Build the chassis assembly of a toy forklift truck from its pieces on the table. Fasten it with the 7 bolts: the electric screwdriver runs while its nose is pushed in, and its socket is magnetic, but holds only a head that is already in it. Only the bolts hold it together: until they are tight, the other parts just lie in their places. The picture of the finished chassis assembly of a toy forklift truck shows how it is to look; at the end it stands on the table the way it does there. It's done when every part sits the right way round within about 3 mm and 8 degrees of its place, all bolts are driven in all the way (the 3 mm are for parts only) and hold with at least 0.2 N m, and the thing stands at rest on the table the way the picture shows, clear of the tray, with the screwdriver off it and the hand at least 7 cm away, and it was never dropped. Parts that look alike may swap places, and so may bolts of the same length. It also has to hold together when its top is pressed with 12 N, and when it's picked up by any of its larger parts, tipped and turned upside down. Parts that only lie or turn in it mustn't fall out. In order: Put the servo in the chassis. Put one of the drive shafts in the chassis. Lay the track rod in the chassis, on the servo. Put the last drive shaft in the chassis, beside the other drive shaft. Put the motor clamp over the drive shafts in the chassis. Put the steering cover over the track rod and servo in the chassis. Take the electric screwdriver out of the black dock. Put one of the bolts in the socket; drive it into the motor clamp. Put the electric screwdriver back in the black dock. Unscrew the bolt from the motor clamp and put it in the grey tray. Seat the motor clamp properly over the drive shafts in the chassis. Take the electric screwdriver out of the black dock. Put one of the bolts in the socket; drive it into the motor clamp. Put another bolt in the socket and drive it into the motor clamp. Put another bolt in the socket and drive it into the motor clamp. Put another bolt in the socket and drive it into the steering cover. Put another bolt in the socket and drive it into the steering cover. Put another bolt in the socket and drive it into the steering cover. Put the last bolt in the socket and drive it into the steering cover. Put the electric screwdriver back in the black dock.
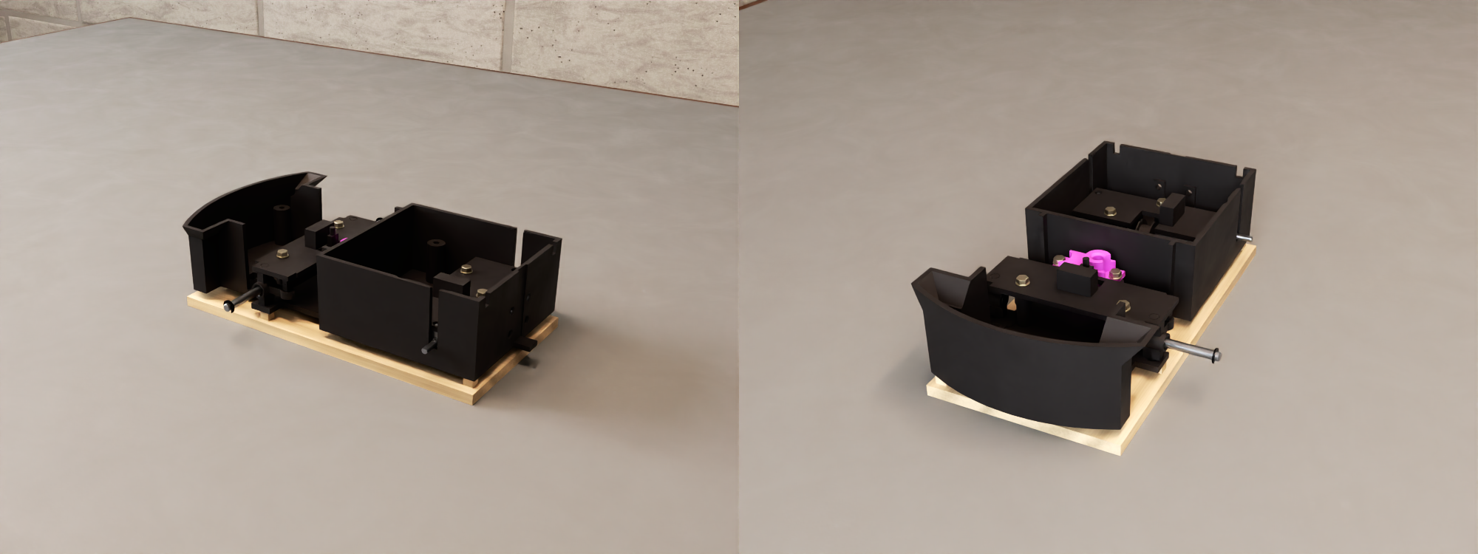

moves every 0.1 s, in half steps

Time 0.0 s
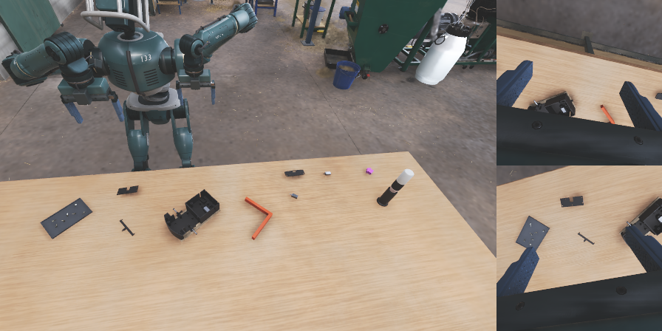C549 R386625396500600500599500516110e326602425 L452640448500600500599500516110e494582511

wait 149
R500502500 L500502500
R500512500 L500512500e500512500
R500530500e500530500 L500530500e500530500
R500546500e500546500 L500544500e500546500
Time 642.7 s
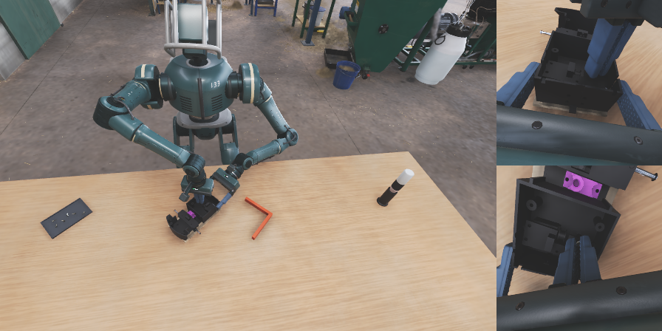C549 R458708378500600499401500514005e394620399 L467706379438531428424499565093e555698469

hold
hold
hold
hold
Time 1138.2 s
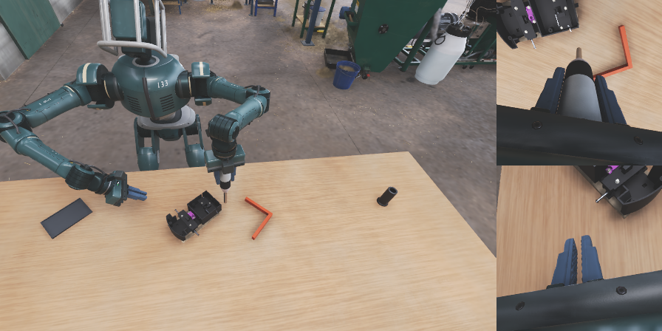C549 R407692372561577520532499405007e311636396 L487654365500600500594500535037e509622432

R399480541490500537500 L595488514500484500500e528494533
R402482542489500535500 L597490517500484500500
R405484542489498535500 L598488519500482500500
R405484542490498537500 L597490517500482500500
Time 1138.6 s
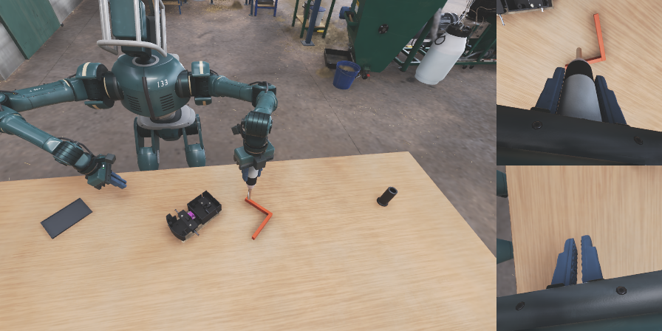C549 R386688381539591513532500405007e299624404 L509652369499600500588500547037e515622439

R404480541488500538500 L593490515499484498500
R401478540487500536500 L594490517499484498500
R401478540489498535500e460474548 L595488518500482500500
R407480537491498534500 L588490518500484500500
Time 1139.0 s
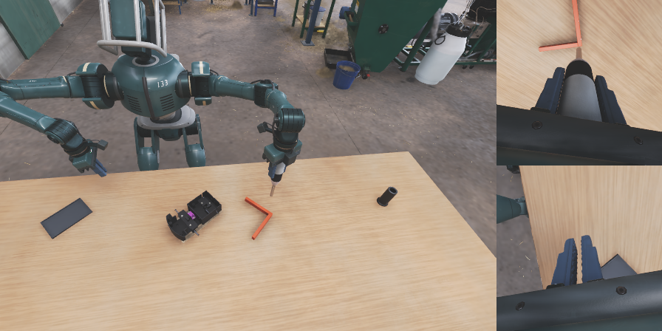C549 R368684389518598505532499405007e289617415 L527651372499600500583501556037e517622442

R418484533491500531500 L575492515499488498500
R440488524494500523500 L555492510499490498500
R463492515497500515500 L531494504
R480496506 L513496500501498497500
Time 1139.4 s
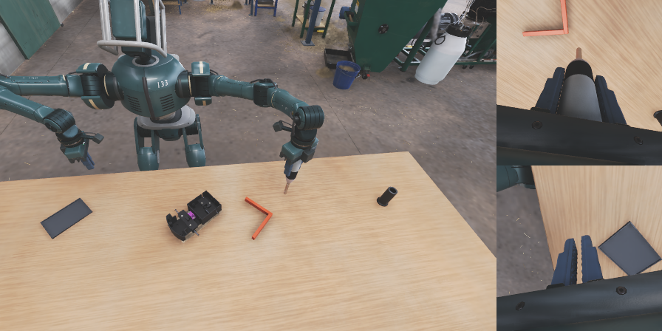C549 R354681395501600500532500405007e284616421 L540650374500600500578500562037e517620441

hold
L498498501
hold
hold
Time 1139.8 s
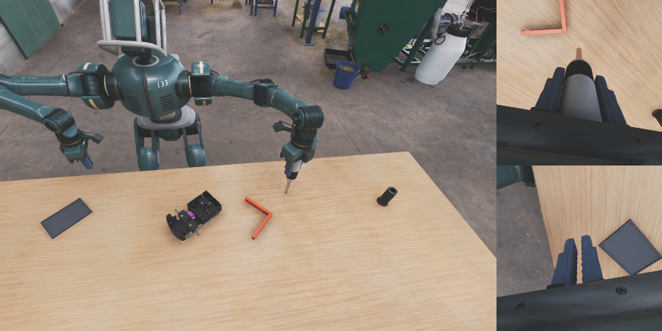C549 R354681395500600500532500405007e284616421 L540650374500600500578500563037e516620441

hold
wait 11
B500501500
B500504500
B500507500
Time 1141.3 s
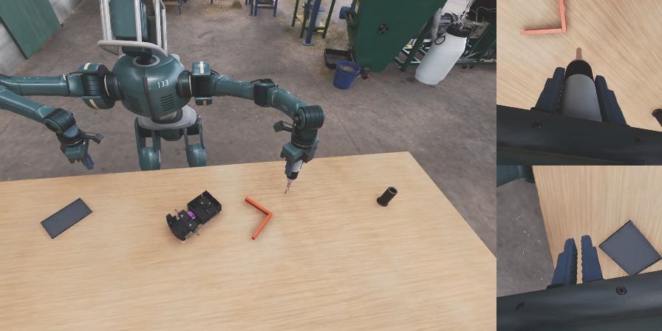C549 R355681395500600500532500405007e285616421 L541650374500600500578500562037e517620441

B500510500
B500513500
B500516500
B500518500
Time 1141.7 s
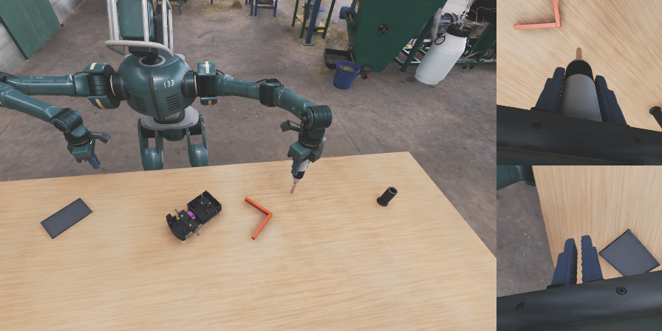C549 R361681396500600500532500405007e290616422 L546650375500600500578500562037e522620442

B500521500
B501523500
B501526500
B500528500
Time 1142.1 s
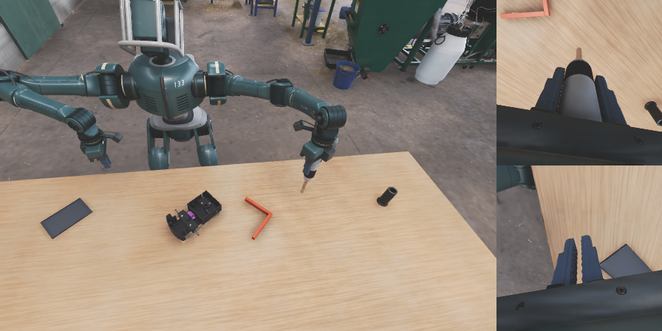C549 R370681397500600500532500405007e300616423 L555650376500600500578500562037e532620444

B500530499
B500531499
B501533500
B501535500
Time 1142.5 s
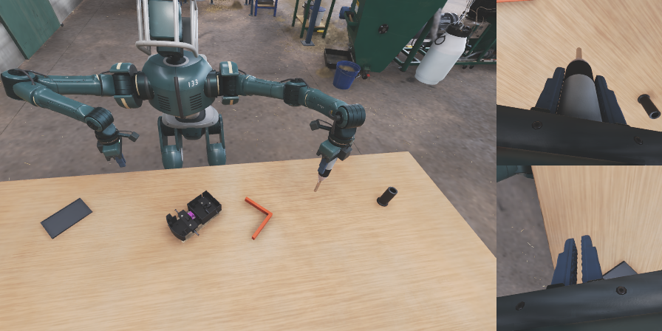C549 R385681400500600500532500405007e313616426 L570650379500600500578500562037e545620446

B500537500
B500538500
B500538500
B501539500
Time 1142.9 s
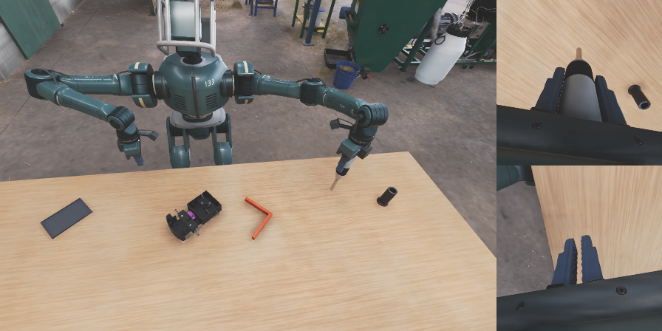C549 R401681403500600500532500405007e329616428 L587650381500600500578500562037e562620448

B501539500
B500540499
B500540499
B500540500
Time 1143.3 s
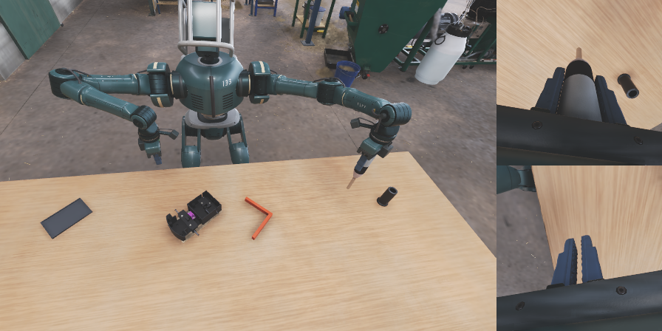C549 R416681405500600500532500405007e346616431 L602650383500600500578500562037e579620450

B501539500
B501539500
B501538500
B500537500
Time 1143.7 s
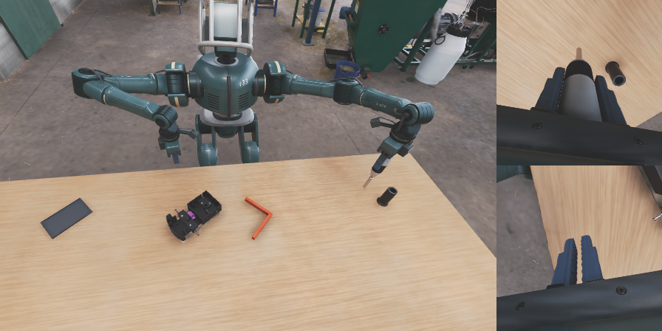C549 R433681407500600500532500405007e363616433 L619650386500600500578500562037e595620453

B500536500
B500535499
B500533499
B500531500
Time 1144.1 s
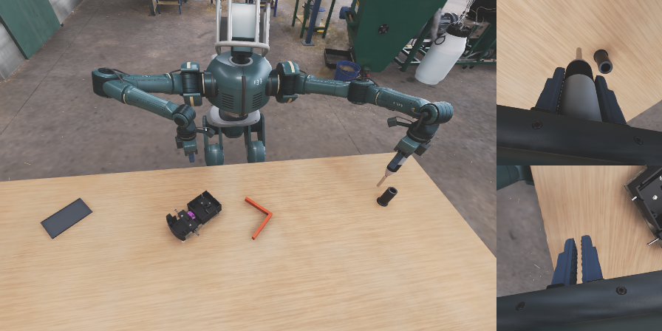C549 R448681410500600500532500405007e378616436 L633650388500600500578500562037e610620455

B501529500
B501527500
B500525500
B500523500
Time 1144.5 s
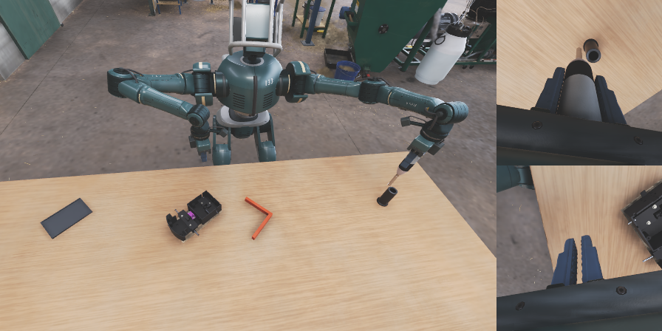C549 R461681412500600500532500405007e390616438 L646650390500600500578500562037e622620457

B500520500
B500518500
B500515500
B500512500
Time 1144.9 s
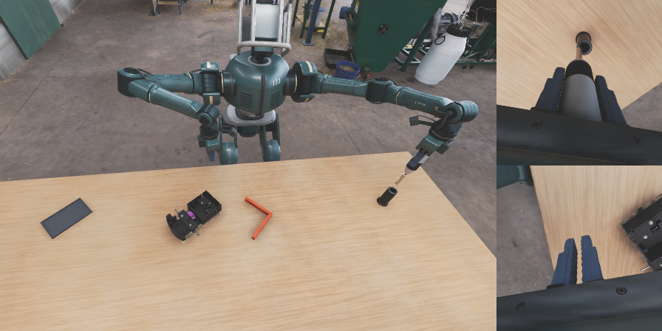C549 R467681413500600500532500405007e398616439 L653650391500600500578500562037e630620458

B500509500
B500507500
hold
hold
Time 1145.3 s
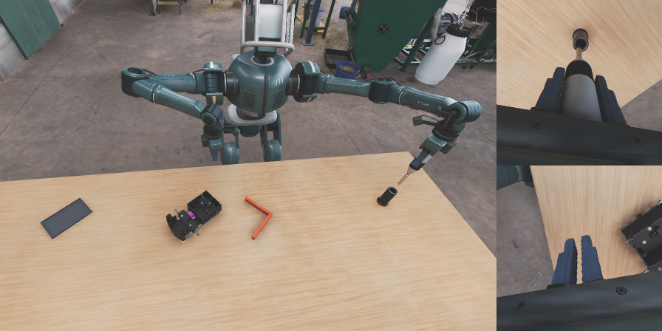C549 R470681413500600500532500405007e401616439 L656650391500600500578500562037e633620459

hold
hold
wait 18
L500500500
L503510501
